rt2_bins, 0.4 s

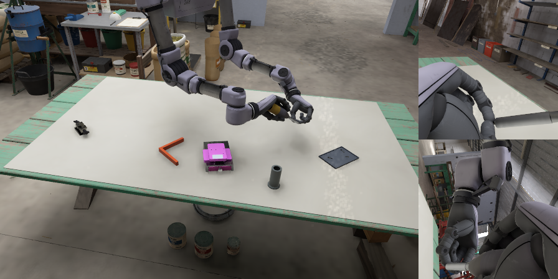R 538 0 213, 67 55 -49, -25 80 55, 24, tips 14 25 124, 22 64 125, 5 64 125, -12 59 122, -31 59 109. L 586 74 148, 24 -73 -64, -97 -18 -16, 0, tips 16 -40 109, 21 -51 110, 5 -44 67, -12 -41 60, -27 -38 55. Base. Camera 986 -999 827, -52 63 -58, 76 65 1

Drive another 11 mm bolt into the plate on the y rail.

0 128 128 128 128 128 128 230 128 128 128 128 128 128 128 128 128 128 128 128 128 128 128 130 128 128 128 128 128 255 128 128 128 128 128 128 128 128 128 128 128 128 128 128 128 128 128 128
